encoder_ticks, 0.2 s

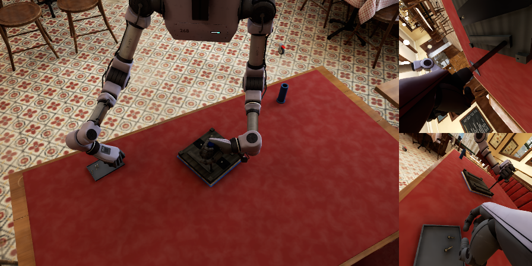R joints 14 23 73 58 -99 -104, 409 -359 39, 0 -1 -100, -17 99 -1, 4, tips 15 32 108, 22 60 110, 5 43 74, -11 40 66, -27 38 59. L joints 0 3 77 -96 76 -14, 462 35 172, 76 -64 -12, 65 74 16, 0, tips 35 -64 103, 21 -38 67, 5 -38 67, -11 -33 63, -26 -31 59. Torso joints 546. Base. Camera 1161 96 1205, -63 -6 -77, -9 100 0
2205,2313,2876,2707,926,859,4,15,32,108,22,60,110,5,43,74,-11,40,66,-27,38,59,2051,2077,2922,953,2909,1890,0,35,-64,103,21,-38,67,5,-38,67,-11,-33,63,-26,-31,59,546,0,0,2048

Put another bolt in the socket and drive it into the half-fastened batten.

2204,2314,2878,2710,926,860,4,15,33,108,22,60,110,5,43,73,-11,40,66,-27,38,60,2048,2077,2913,960,2909,1870,0,35,-65,102,21,-44,58,6,-46,55,-10,-41,54,-27,-41,49,546,0,0,2048
